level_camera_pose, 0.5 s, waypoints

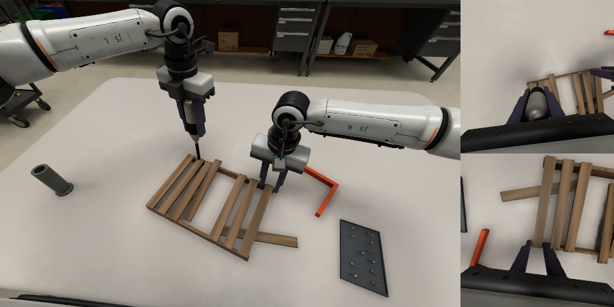R 117 470 298, 0 100 0, -90 0 43, 33. L -102 351 411, 1 100 2, 87 1 -50, 36. Base. Head 6 48. Camera 510, 0 74 67, 100 0 0
R529617325500600500410500543033 L475588353501600502587501450036 B500500500 E500500

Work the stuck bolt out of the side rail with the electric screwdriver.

R529618325500600500409500542000 L475588353502600504587500450000
